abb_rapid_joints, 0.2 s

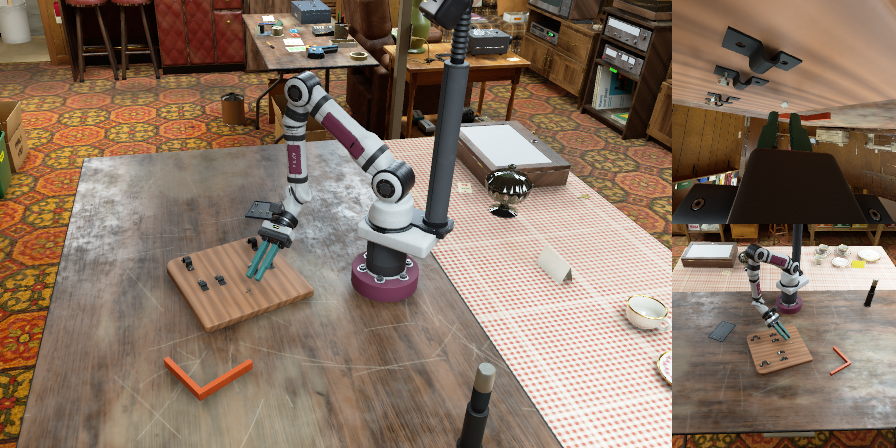R joints 89 50 134 71 69 -23, 214 -248 54, 85 5 -52, -6 100 0, 13. Camera 1142 506 932, -74 -42 -52, -51 86 3
MoveAbsJ [88.7,49.7,134.0,71.4,69.0,-23.0], vmax, fine, tool0;
g_MoveTo 13.3;

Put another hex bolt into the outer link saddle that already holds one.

MoveAbsJ [87.4,50.9,133.4,73.1,69.1,-23.8], vmax, fine, tool0;
